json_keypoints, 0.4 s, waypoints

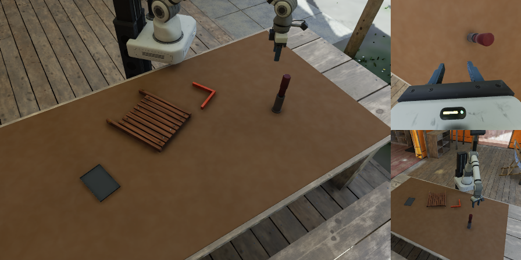R 628 -166 1022, 5 1 -100, 15 -99 0, 56. Base. Camera 570 -1311 1849, -16 60 -78, 96 27 1
{"arm": {"points": [621.9, -166.4, 1141.7, 622.5, -128.1, 1021.9, 634.0, -202.9, 1021.9]}, "base": [0.0, 0.0, 0.000]}

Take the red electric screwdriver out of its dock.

{"arm": {"points": [684.6, -237.9, 1154.4, 694.4, -201.7, 1034.4, 674.8, -274.8, 1034.5]}}
